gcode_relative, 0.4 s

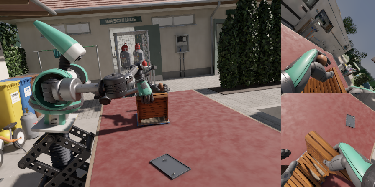R 547 -10 163, 16 45 -88, 16 -89 -43, 0, tips 20 42 123, 21 56 121, 3 48 125, -12 46 119, -27 51 109. L 644 46 216, -13 -99 1, -99 13 0, 24, tips 15 -23 125, 21 -62 125, 4 -62 125, -13 -63 121, -28 -67 109. Base. Camera 358 -1144 481, 12 97 -22, 99 -14 -9

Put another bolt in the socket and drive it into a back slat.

T1 M100 (little) -1.2 0.2 0.0
T2 G91 G1 X-4.3 Y-3.6 Z-0.8 A0.0 B0.0 C0.0 S10.0
